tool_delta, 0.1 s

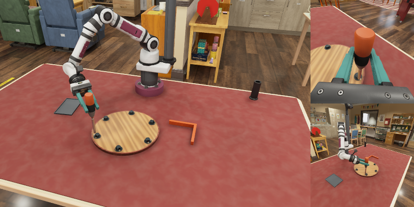R -255 559 831, 50 37 -78, -84 1 -54, 34. Camera 724, 1 54 84, 100 -1 0

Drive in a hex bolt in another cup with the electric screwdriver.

R499506500500500500490
